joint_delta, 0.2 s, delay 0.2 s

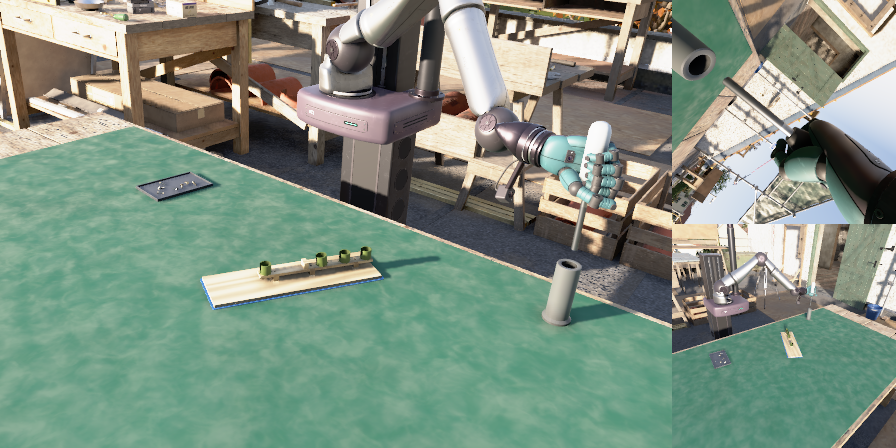R joints -75 56 -17 75 -19 -42 -64, 384 722 256, 76 65 -2, -65 76 -7, 0, tips 34 64 103, 20 37 69, 6 38 70, -9 32 67, -21 30 64. Torso joints 655. Base. Camera 1290 920 604, -71 -54 -44, -62 78 5

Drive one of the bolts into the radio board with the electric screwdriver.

R500496501501496505504500t498511494i500507484m500506480r500508479l500508480 B500500500
